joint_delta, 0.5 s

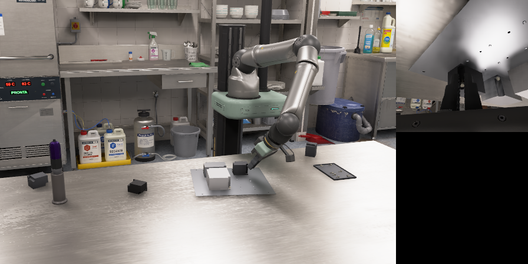R joints -18 71 -42 86 20 61 124, 498 -162 51, -49 -31 -81, 54 -84 0, 6. Torso joints 581. Base. Camera 1761 -794 595, -91 30 -29, 31 95 2

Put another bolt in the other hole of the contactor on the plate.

R507525511497510477502494 B500500500
